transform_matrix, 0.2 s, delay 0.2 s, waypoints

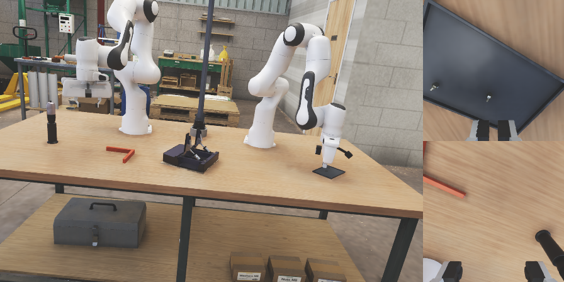R 417 -488 212, 0 1 -100, 38 -92 -1, 60. L 399 618 40, 0 0 -100, 96 -27 0, 8. Camera 1781 46 527, -95 2 -30, -1 99 10
right matrix: 0.923 0.384 0.004 0.417 0.384 -0.923 0.008 -0.488 0.007 -0.006 -1.000 0.212; gripper: 0.060
left matrix: 0.272 0.962 0.002 0.399 0.962 -0.272 0.002 0.618 0.002 0.001 -1.000 0.040; gripper: 0.008

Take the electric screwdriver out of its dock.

right matrix: 0.980 0.199 0.002 0.398 0.199 -0.980 -0.003 -0.580 0.001 0.003 -1.000 0.228; gripper: 0.059
left matrix: 0.256 0.967 0.002 0.400 0.967 -0.256 0.002 0.617 0.003 0.001 -1.000 0.040
